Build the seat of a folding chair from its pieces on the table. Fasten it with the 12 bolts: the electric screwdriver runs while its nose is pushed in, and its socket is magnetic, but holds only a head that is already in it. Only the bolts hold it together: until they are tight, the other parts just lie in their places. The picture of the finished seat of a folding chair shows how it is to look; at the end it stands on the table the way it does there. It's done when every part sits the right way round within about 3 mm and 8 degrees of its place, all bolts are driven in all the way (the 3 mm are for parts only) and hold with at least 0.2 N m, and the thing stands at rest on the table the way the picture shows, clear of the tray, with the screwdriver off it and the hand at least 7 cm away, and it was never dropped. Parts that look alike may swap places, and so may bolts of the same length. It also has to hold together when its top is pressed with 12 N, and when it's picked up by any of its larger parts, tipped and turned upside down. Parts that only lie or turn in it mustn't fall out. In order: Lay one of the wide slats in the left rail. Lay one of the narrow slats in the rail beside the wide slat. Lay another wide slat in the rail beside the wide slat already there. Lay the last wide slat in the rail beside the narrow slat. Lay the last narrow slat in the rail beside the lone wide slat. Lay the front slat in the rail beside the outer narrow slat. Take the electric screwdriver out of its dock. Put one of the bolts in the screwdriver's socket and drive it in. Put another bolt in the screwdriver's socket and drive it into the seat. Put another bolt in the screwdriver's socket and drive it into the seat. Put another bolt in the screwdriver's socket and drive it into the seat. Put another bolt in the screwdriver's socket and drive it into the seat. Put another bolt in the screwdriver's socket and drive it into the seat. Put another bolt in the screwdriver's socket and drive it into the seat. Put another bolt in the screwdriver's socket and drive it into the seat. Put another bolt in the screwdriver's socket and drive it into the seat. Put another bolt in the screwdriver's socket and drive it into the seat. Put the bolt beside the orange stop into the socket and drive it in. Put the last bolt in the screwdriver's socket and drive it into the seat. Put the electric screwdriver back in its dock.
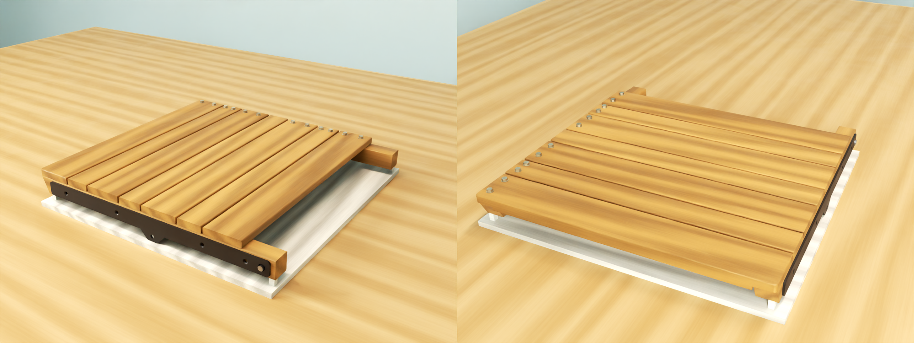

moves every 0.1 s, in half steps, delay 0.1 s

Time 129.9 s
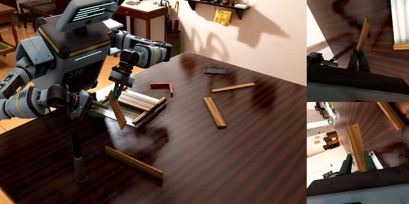C530 R445679539582550527453586483033e326672530 L449687577464582456582550527007e509658665

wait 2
B497502500
B489508500
B478515500
B467522500
B459528501
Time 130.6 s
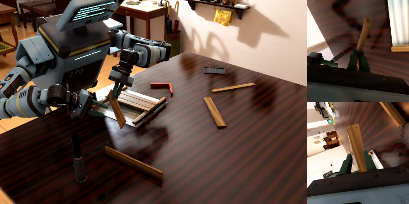C530 R444680544582550527453587484033e324672535 L448687582464583456582550527007e508658670

B454531501
B454532501
B457530500
B463526500
B471519500
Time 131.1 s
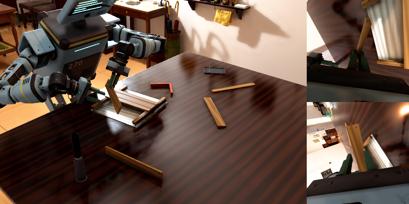C530 R437679573582550527453587483033e318672563 L441686611465582456582550527007e501658698

R501502494 B482512500
hold
hold
hold
hold
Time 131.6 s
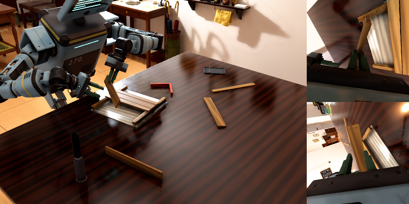C530 R435679582582550527453586483033e315672573 L439687620465582456582550527007e498658708

hold
hold
hold
hold
hold
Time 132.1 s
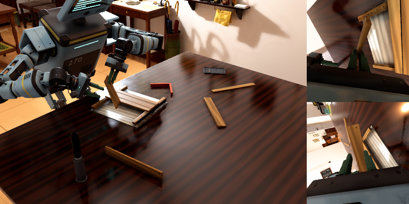C530 R434679582582550527453586483033e315672573 L439687620465582456582550527007e498658708

hold
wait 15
R500500500500500500531
R503502501
R509508503
R519514507
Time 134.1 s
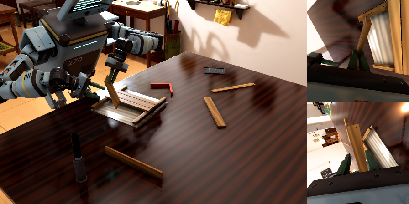C530 R435679583582550527453586483048e315672573 L438687620465582456582550527007e498658708

R531518511
R539522513
R542524513
R539524513
R532520513
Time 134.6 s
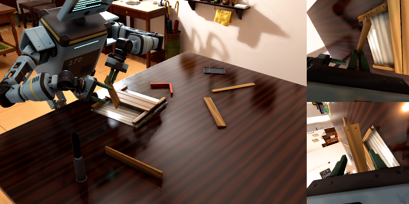C530 R443685585582550527453586483064e324677572 L439687620465582456582550527007e498658708

R524514511
R514508507
R508506502
R504504499
hold
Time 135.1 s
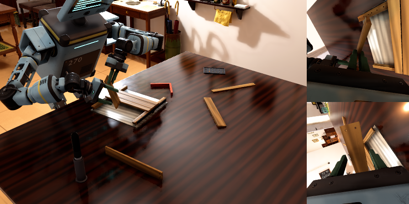C530 R449688588582550527453587483064e329680573 L439687620465582456582550527007e498658708

hold
R500500500500500500495
hold
hold
R500500500500500500495
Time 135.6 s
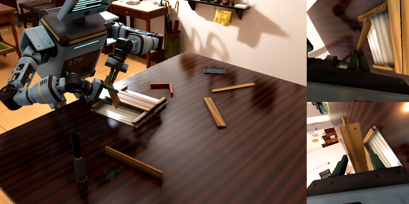C530 R449688588582550527453587483059e330680573 L438687620465582456582550527007e498658708

hold
R500500500500500500495
hold
R500500500500500500495
hold
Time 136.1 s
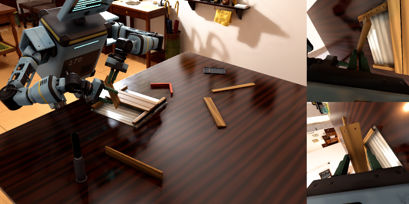C530 R449688588582550527453587483044e330680573 L439687620465582456582550527007e498658708

R500500500500500500495
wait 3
R498500501500500500505
hold
hold
R500500500
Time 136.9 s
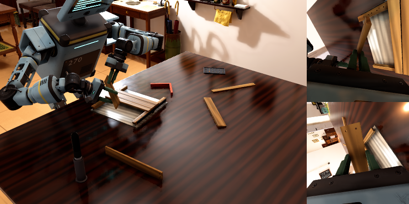C530 R449688588582550527453587483043e329680573 L438687620464582456582550527007e498658708

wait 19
L500500500500500500526
hold
hold
hold
hold
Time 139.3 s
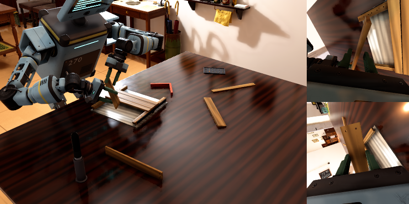C530 R449688588582550527453586483043e329680573 L438687620464582456582550527033e498658708

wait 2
L502496503
L504490507
L510478512
L515466519
L520452527
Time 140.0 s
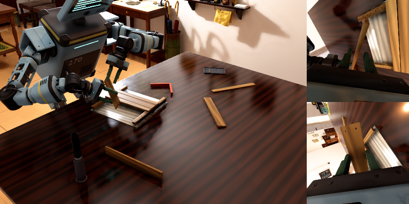C530 R449688588582550527453587483043e329680573 L440683622465582456582550527033e499657710

L528444536503496501500
R499500503501500502500 L539450549508490502500
R498500504505502504500 L548468559513486501500
R498502508510506508500 L557488570518478502500
R499504513515512512500 L566502579524470504500
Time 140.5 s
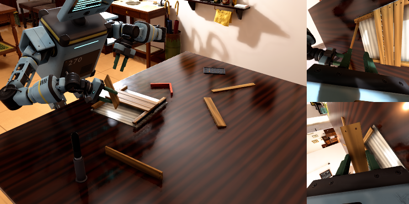C530 R449689588582551527451586486043e330680573 L450672635467585459579548537033e503651720

R499506517518514517500 L569510584525468503500e515484578
R497506521523516521500 L569514584527466501500
R495506522523518521500 L569514584527466501500
R494504520520518520500 L566510583526466500500
R494504520520518520500 L566508583523464499500
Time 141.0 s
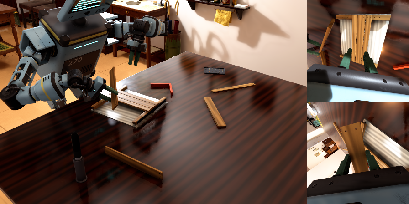C530 R448690593576560525437577510043e332679572 L469675658477593471561537570033e507648741

R494506520521520522500 L565508582522462497500e495486573
R495506522521520522500 L566510583523462495500
R495506522521520522500 L568512582523464495500
R495510522521522522500 L570514578520464494500
R496508524520522520500 L573514576519462492500
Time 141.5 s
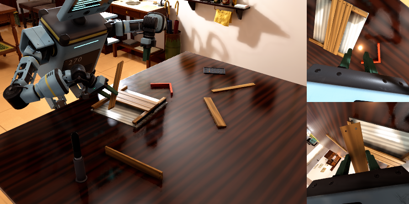C530 R447692599568569524427558537043e337678572 L487677681488598484533519592033e505646761

R495508522518522520500 L573512579519462492500
R496508519518522520500 L570510578516464492500
R497506521518524520500 L561506568515468493500
R497504521516524521500 L549504554512474492500
R496506519516526521500 L534502538508482495500
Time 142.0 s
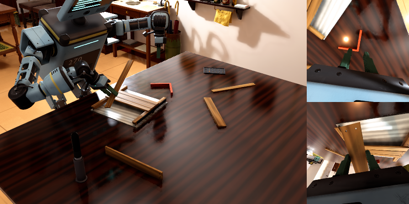C530 R446694605559577523430536561043e343678572 L505680701497600496501504600033e501647775

R494508520516526521500 L518502524505488497500e494494513
R495508522515524519500e522496497 L508502512
R495506522514524517500
R495506522514526517500
R495506522512528518500 L501498497502500499500
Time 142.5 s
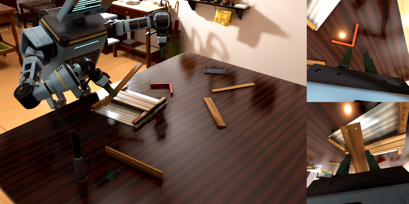C530 R445695610550584520442515580043e349678572 L509680705500600499494501600033e499646779

R496508519513528520500
R496508519512528518500 L500500500
R497508521512528518500
R495506522510530520500
R496504519509528518500
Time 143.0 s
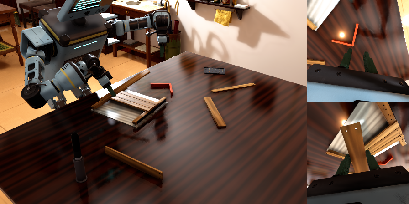C530 R444698616539590518465496594043e357678573 L509680705500600500494500600033e499646779

R495502518508528516500
R496504519508528516500
R494506520506530517500
R494506520506532517500
R494506520506532517500
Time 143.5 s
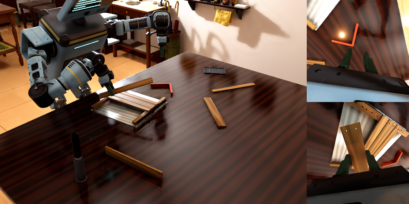C530 R442699621529595515494486599043e365678575 L509680705500600500494500600033e499646779

R494506520505530518500
R495506522505530518500e528484506
R494506523504530517500e523472499
R495506522503530515500
R495506522503530515500e524482504
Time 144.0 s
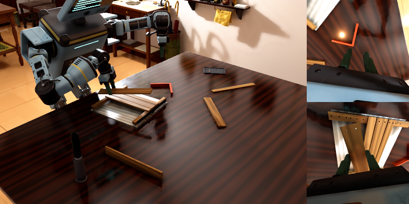C530 R441701627517598512526483595043e372675577 L509680705500600500494500600033e499646779

R494506520501532516500e523474502
R495516518500528514500
R497530514499522510500
R498546511502516506500
R502552506501510504500
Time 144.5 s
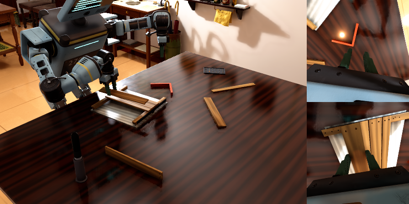C530 R440708632508599510552487585043e378675579 L509680705500600500494500600033e499646779

R502548503
R502536503
R501524502
R500514500
R500506500
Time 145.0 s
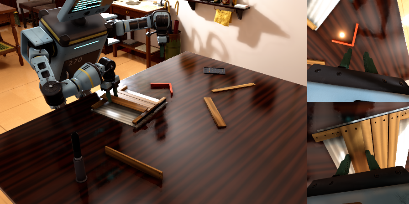C530 R440717633506599510553488584043e377679581 L509680705500600500494500600033e499646779

R500502500
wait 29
R500502500
R499502498502500499500
R497502499
R497502499502500499500e491496494
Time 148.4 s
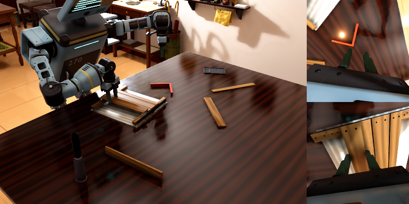C530 R440717633507599510553488584043e376680581 L509680705500600500494500600033e499646779

R497504499503500498500
R496504498503498498500
R496506498
R498506497501500497500
R501506497502500499500
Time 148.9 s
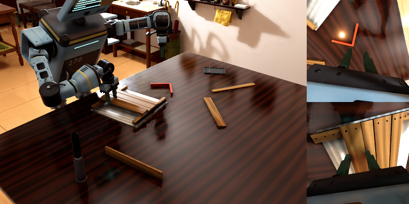C530 R439719632508599513552485584043e373680580 L509680705500600500494500600033e499646779

R499506498502500499500
R500506500
hold
R500502500
R498502501
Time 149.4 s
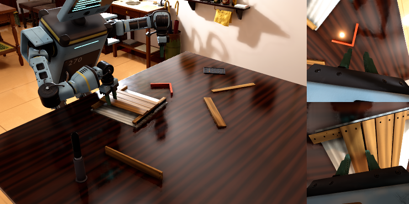C530 R439720632509599514552484584043e372681579 L509680705500600500494500600033e499646779

hold
hold
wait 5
R502500499
R504500499
hold
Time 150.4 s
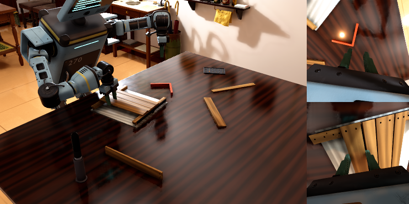C530 R439720632509599514552484584043e373681580 L509680705500600500494500600033e499646779

R503500501
hold
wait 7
R498500501
hold
hold
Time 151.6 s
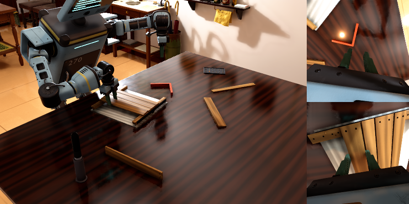C530 R439720632509599514552484584043e373681580 L509680705500600500494500600033e499646779

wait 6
R501500502500500500514
R501500502500500500506
hold
hold
hold
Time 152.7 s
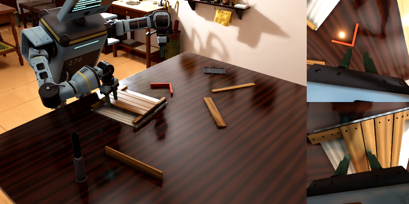C530 R439720632509599514552484584049e373681580 L509680705500600500494500600033e499646779

R500496500
R500490500
R498476501498500501500
R498458501497500502507
R500436500495500503500
R499420503492500505512e533430493
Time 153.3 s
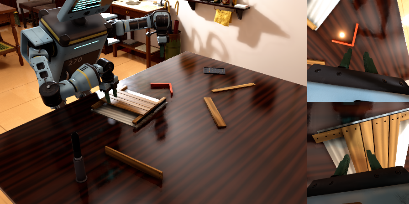C530 R439715632508599512553485584053e375679579 L509680705500600500494500600033e499646779

R499408503488500508500e538390489
R499404503488500508508e534378494
R498410501490500507500e524392501
R496424501492498505500e515408505
R497446499494500506500e509432506
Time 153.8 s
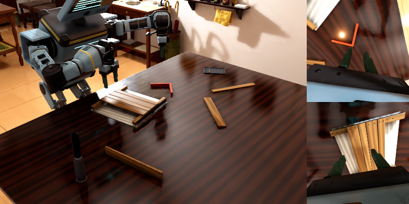C530 R439691633503600503553496585073e383653578 L509680705500600500494500600033e499646779

R497468499496500505500
R500486500
hold
hold
R500500500
